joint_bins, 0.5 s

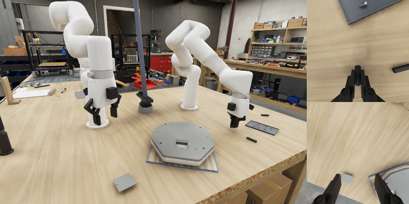R joints 19 -26 -18 147 -9 58 158, 391 -330 191, 0 0 -100, -50 87 0, 72. L joints 83 40 -83 142 58 49 40, 443 344 47, 0 0 -100, 99 -11 0, 12. Camera 979 -419 456, -84 41 -34, 43 90 2

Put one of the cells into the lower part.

128 128 128 128 128 128 128 205 140 135 126 94 113 152 154 1
